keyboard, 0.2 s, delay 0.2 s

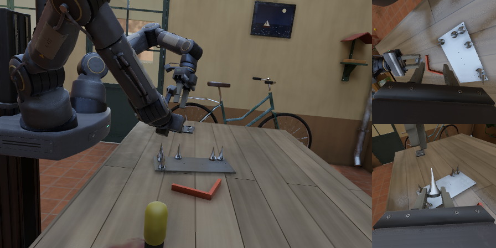R -22 236 915, 25 44 86, 95 7 -31, 32. L -9 165 1035, -13 87 -47, 45 47 75, 44. Base. Camera 415, 2 23 97, 100 -9 0

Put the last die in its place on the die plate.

R> d1 r5 w16 i2 l1 x31 L> a1 f2 s4 q2 j1
